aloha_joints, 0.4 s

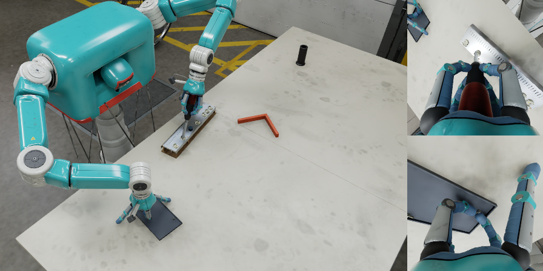R joints 61 50 -68 86 -98 81 69, 480 -259 1, -10 5 -99, -92 38 11, 3, tips 0 -7 110, 92 0 112, 0 10 111, -91 0 113. L joints 105 62 -108 128 -86 34 -99, 370 111 147, 7 -45 -89, -100 -1 -7, 23, tips 0 19 121, 18 0 122, 0 -17 121, -18 0 121. Torso joints 397. Base. Camera 1098 -713 1091, -45 56 -70, 78 63 0
[1.835, 1.080, -1.885, 2.233, -1.497, 0.586, -1.721, 0.18, 0.000, 0.019, 0.121, 0.018, 0.000, 0.122, 0.000, -0.017, 0.121, -0.018, 0.000, 0.121, 1.064, 0.875, -1.187, 1.503, -1.718, 1.410, 1.207, 0.03, 0.000, -0.007, 0.110, 0.092, 0.000, 0.112, 0.000, 0.010, 0.111, -0.091, 0.000, 0.113, 0.397, 0.000, 0.000, 0.000]

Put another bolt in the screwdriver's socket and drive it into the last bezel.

[1.873, 1.117, -1.867, 2.235, -1.395, 0.623, -1.793, 0.06, 0.000, -0.002, 0.108, -0.014, 0.001, 0.100, 0.000, 0.015, 0.099, 0.014, 0.001, 0.099, 1.061, 0.883, -1.200, 1.511, -1.777, 1.377, 1.218, 0.08, 0.000, -0.012, 0.115, 0.096, 0.000, 0.108, 0.000, 0.011, 0.113, -0.094, 0.000, 0.110, 0.397, 0.000, 0.000, 0.000]
